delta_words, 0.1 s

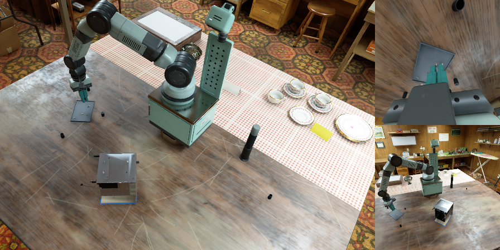R -415 1145 1145, 9 99 -14, 84 0 54, 6. Camera 1198, 8 75 66, 99 -10 0

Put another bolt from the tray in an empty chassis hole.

R right 6 up 30 near 25 tipaway 4 ccw 10 tipleft 2 close 6
